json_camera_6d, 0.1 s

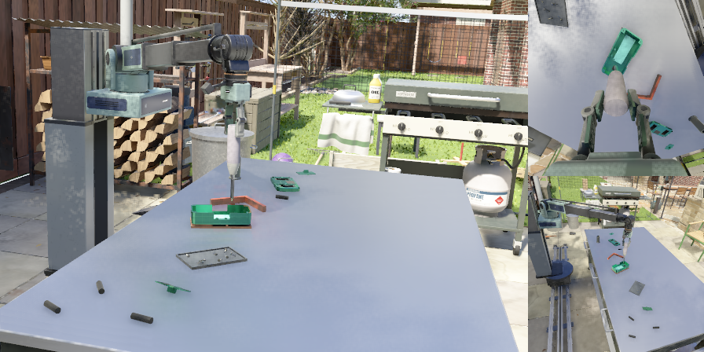R -84 -127 1771, -4 97 22, -64 -20 75, 37. Base. Camera 555, 5 -97 -23
{"arm": {"position": [-0.084, -0.127, 1.771], "rotation": [-0.770, 0.111, -0.628, -0.636, -0.198, 0.746], "gripper": 0.037}, "base": [0.000, 0.000, 0.000]}

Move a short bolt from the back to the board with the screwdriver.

{"arm": {"position": [-0.087, -0.113, 1.759], "rotation": [-0.770, 0.117, -0.627, -0.637, -0.199, 0.745], "gripper": 0.000}, "base": [0.000, 0.000, 0.000]}
